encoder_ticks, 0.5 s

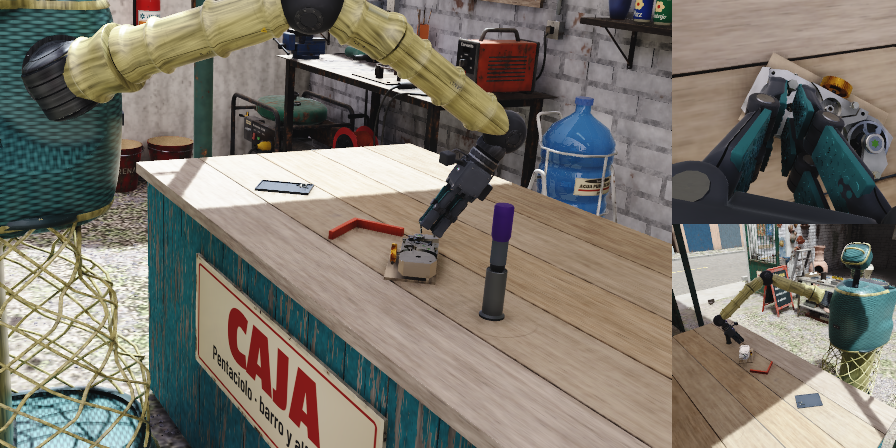R joints 119 34 19 70 -30 -88 17, 769 -463 117, -52 14 -84, 27 96 -1, 8. Torso joints 578. Base. Camera -15 -1999 643, 33 89 -30, 94 -33 6
3406,2432,2264,2841,1705,1046,2243,8,578,0,0,2048

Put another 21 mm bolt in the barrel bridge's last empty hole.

3333,2468,2267,2734,1820,998,2350,0,580,0,0,2048
